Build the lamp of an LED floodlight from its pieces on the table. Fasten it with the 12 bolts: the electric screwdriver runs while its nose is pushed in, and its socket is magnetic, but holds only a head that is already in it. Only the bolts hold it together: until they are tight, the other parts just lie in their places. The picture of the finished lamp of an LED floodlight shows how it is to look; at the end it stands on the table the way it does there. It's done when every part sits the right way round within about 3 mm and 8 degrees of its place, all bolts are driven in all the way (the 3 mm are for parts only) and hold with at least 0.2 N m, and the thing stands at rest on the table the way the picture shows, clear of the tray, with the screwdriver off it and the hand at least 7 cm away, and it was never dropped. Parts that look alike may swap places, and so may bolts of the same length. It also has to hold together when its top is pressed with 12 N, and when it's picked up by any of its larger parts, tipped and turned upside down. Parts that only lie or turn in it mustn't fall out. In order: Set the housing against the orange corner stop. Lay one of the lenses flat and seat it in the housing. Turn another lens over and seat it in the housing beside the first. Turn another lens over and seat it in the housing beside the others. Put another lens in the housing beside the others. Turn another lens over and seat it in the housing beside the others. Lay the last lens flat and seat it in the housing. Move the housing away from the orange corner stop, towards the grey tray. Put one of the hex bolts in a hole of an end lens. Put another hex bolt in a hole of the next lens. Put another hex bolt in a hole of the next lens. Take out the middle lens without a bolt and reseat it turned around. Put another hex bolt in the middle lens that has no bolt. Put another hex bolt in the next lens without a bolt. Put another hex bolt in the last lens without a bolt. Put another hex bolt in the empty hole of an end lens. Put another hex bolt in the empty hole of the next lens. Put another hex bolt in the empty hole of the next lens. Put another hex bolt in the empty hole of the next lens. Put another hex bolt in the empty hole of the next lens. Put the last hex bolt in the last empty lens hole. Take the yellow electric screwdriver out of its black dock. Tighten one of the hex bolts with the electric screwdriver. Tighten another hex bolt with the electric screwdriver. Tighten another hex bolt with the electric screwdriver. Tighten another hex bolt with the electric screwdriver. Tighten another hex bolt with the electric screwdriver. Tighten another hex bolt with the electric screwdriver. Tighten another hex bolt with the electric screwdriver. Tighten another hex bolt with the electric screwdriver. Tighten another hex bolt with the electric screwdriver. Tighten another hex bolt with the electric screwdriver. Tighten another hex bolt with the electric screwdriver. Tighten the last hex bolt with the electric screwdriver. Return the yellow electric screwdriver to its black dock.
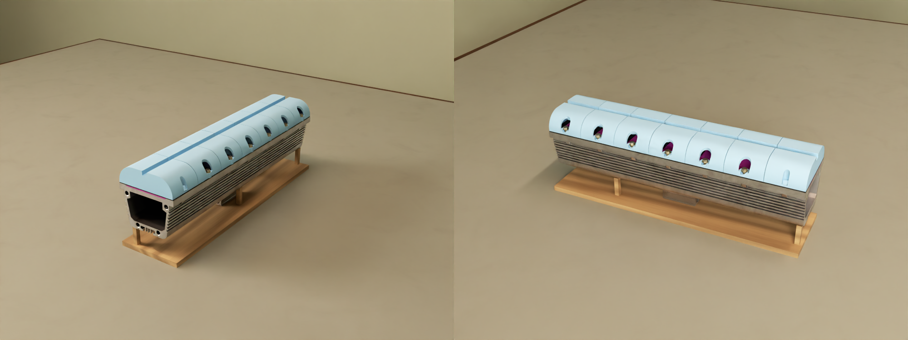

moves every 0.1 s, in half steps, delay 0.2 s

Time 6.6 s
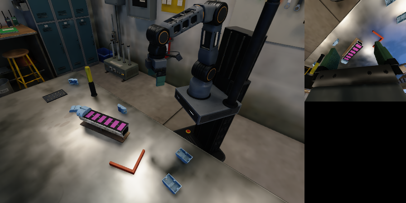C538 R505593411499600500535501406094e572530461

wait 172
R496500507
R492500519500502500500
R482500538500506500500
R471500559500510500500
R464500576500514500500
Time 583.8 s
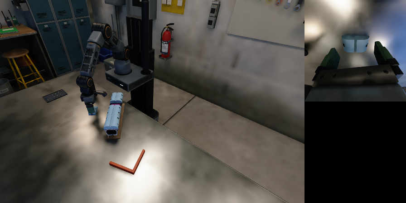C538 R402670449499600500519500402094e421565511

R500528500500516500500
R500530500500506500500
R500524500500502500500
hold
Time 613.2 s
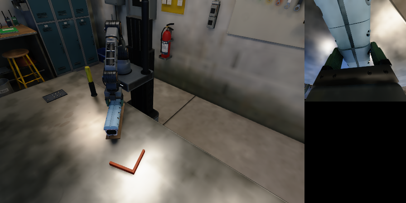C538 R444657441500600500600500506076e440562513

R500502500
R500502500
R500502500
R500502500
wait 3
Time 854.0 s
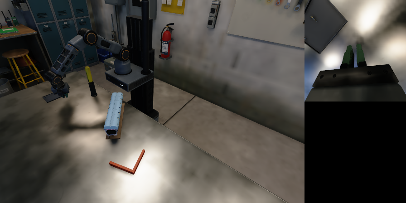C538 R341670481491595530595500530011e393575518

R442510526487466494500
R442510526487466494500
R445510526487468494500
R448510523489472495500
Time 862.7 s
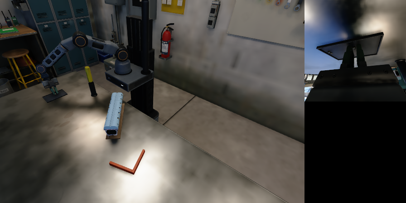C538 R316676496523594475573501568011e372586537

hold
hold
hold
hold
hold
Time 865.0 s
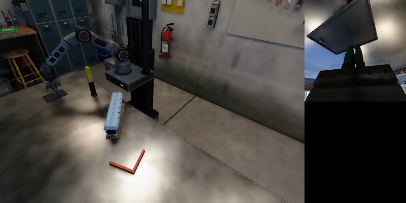C538 R327671486507599486590500544006e384574530

R544488467518532505500
R545488465519530503500
R548490464521532502500
R548490464521532502500
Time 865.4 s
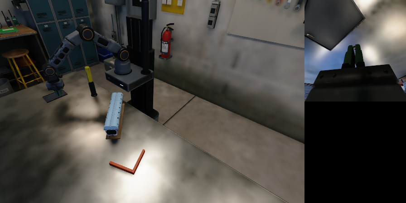C538 R336668479501600499598500522006e390572524

R551488467519530501500
R553488468520530499500
R554488469520532499500
R556488470519532496500
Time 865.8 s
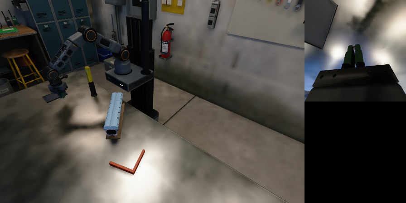C538 R347665471501599513600499498006e396573518

R558488471518530495500
R559490472519530493500
R561490473519532493500
R562490476517532492500
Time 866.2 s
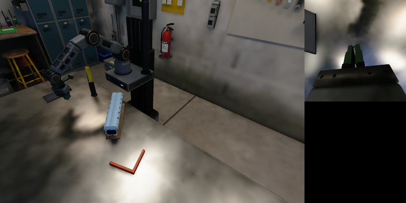C538 R360663464508596527597499474006e399576511

R562488476517530489500
R563488477517530489500
R562490479517530489500
R563490482515532488500
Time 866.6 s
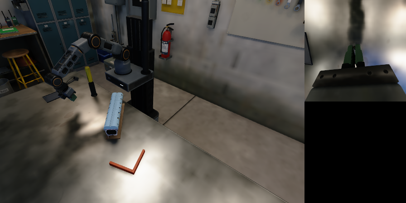C538 R374660459522591536587498451006e403580507

R563490484514532486500
R567488487514530486500
R567488489514530486500
R567488489513532484500
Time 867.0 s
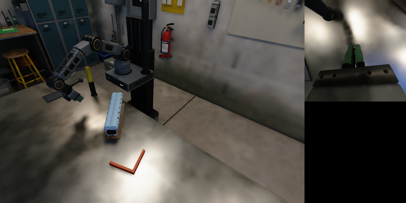C538 R388658455539584539573498432006e405582504

R566488491511532483500
R567488494509532482500
R565486495508532481500
R564488497508532481500
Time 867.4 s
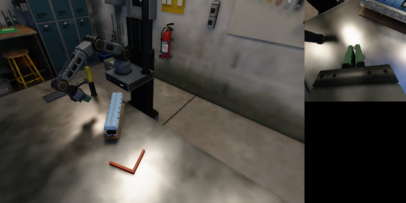C538 R403655453557574535554498416006e408580504

R562488498508530481500
R562488498505530482500
R560488499503532481500
R558488500503532481500
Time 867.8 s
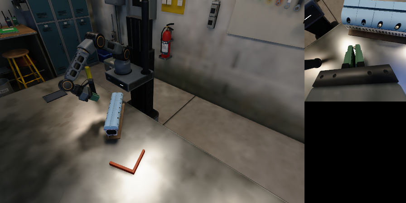C538 R417653452574563524533497406006e410576506

R552492501504528483500
R545496501502522487500
R531508501501512491500
R514516500
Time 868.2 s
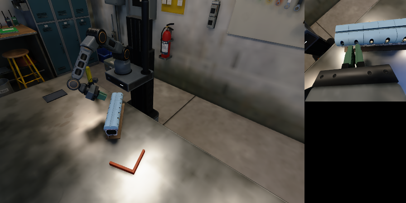C538 R430651452585552508511497401006e413571509

R504514501500502500500
hold
hold
hold
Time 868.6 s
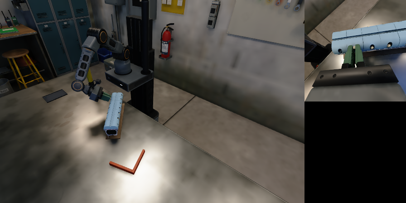C538 R433653452587550504507497400006e413571508

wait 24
R501506498
R501512496
R499512497
R500508500
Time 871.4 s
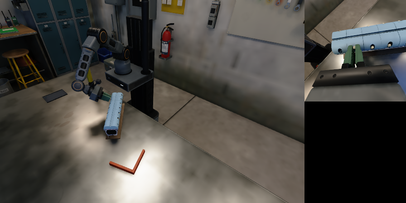C538 R433654452587550504507497400006e413572507

R500508500
R500508500
hold
hold
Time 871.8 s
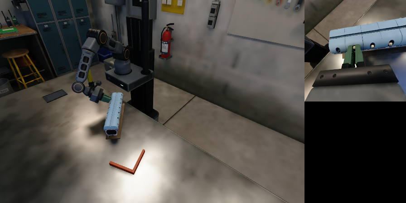C538 R433656452587550504507497400006e413573507

hold
hold
hold
hold
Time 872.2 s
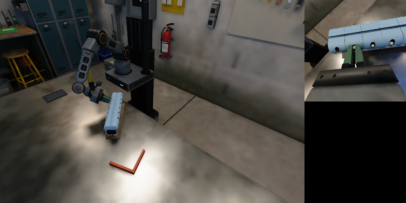C538 R433656452587550504507497400006e413573507

hold
R500500500500500500515
R500500500500500500505
hold
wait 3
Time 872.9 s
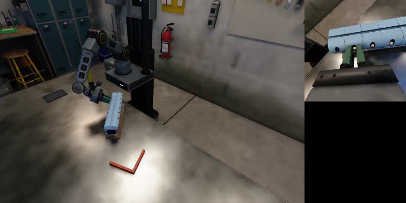C538 R433656452587550504507497400020e413573507

hold
hold
hold
hold
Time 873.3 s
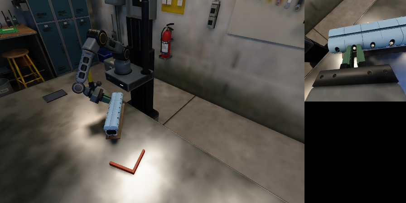C538 R433656452587550504507497400011e413573507

hold
hold
hold
hold
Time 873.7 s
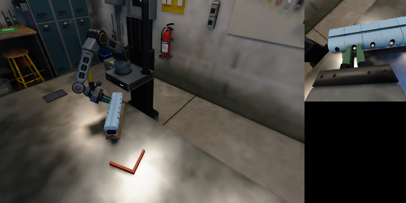C538 R433656452587550504507497400011e413573507

hold
hold
hold
hold
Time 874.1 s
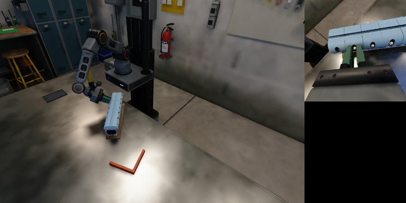C538 R433656452587550504507497400011e413573507

hold
hold
hold
hold
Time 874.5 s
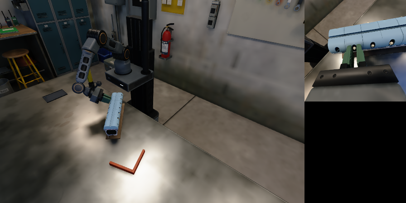C538 R433656452587550504507497400011e413573507

hold
hold
hold
hold
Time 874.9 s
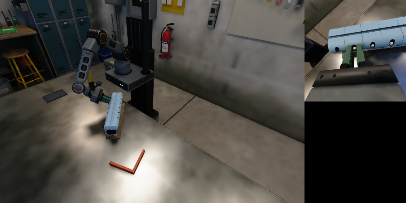C538 R433656452587550504507497400011e413573507

hold
hold
hold
hold
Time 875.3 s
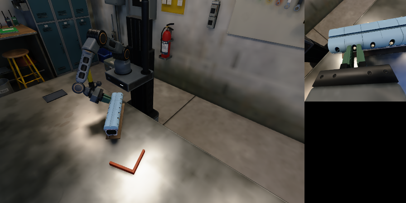C538 R433656452587550504507497400011e413573507

hold
hold
hold
hold
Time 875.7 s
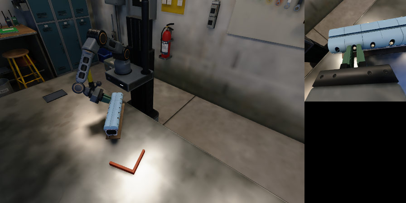C538 R433656452587550504507497400011e413573507

hold
hold
hold
hold
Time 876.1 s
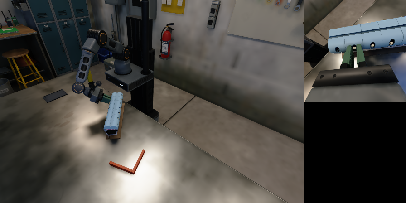C538 R433656452587550504507497400011e413573507

hold
hold
hold
hold
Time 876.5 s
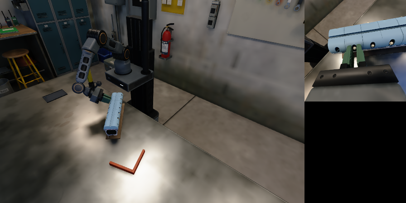C538 R433656452587550504507497400011e413573507

hold
hold
hold
hold
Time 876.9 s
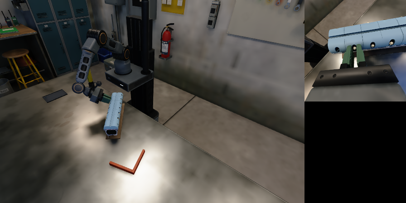C538 R433656452587550504507497400011e413573507

hold
hold
hold
hold
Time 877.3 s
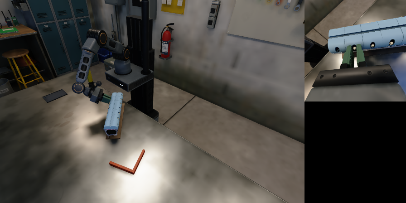C538 R433656452587550504507497400011e413573507

hold
hold
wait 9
R494492501
R487482501500498500500
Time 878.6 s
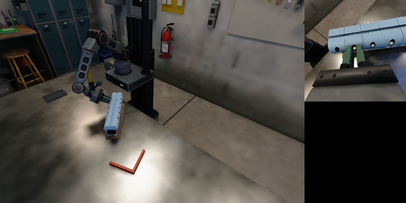C538 R433656452587550504507497400011e413573507

R473484504498490503500
R457494507498482506500
R445504511498474511500
R438510514498468513500
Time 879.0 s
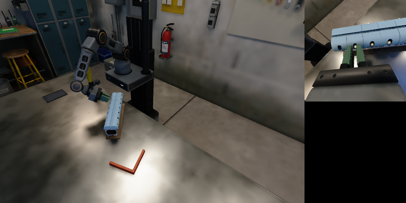C538 R429654452585552508512496401011e411574507

R436512513498466513500
R435512512496464514500
R433512513496464514500
R435512515494466513500
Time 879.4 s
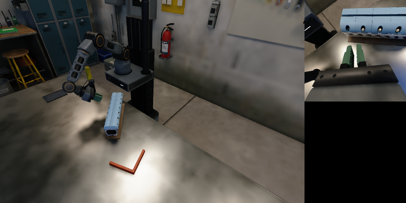C538 R415656455576560527535497406011e407579505

R435512515494466513500
R437510516492464512500
R435512515492464512500
R435512515491466511500
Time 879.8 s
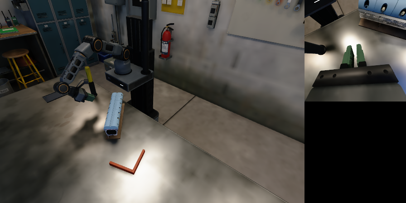C538 R400658458560568542559498419011e404584503

R435514515491464511500
R435512515489464512500
R433512513488464511500
R432512515487464508500
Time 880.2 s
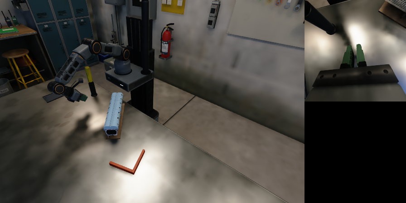C538 R386660461542575551578498437011e402587503

R435512515488466507500
R435512515488466507500
R435512515487464506500
R435512515487464506500
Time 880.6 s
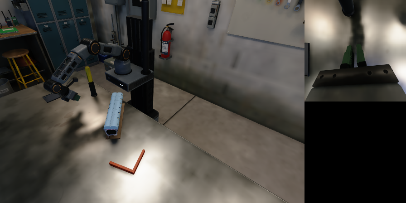C538 R371663464524582552592499460011e399587504

R433512513485466504500
R435510512486466503500
R433510513486466503500
R435512515486466503500
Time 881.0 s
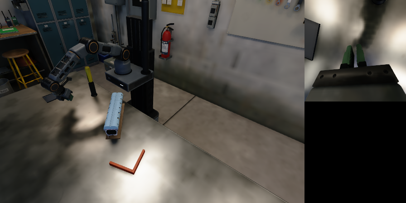C538 R356666467508588547599499486011e396586507

R435510515484464502500
R435508515486466500500
R435510515487466498500
R435512515485466497500
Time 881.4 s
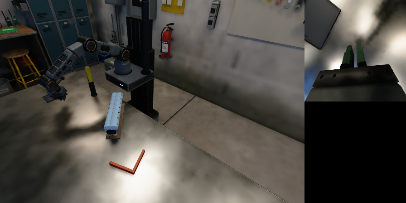C538 R342668471495592538599500513011e392585511

R435510515485466497500
R436510513488466497500
R435512512488466497500
R435512512487466494500
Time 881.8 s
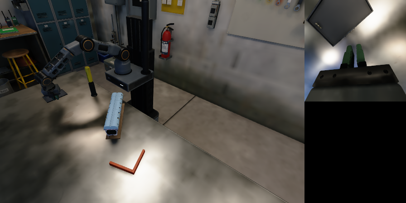C538 R327670474489596526592500538011e386587515

R435510515487466494500
R441510513487468494500
R456508509492476494500
R471506507495486497500
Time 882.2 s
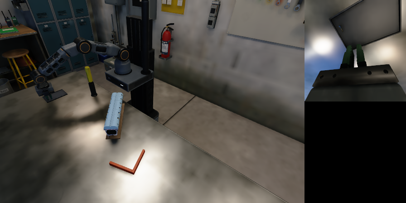C538 R313673477489598515579500561011e379593519

R486502503497492501500
hold
R500500500500500500500
hold
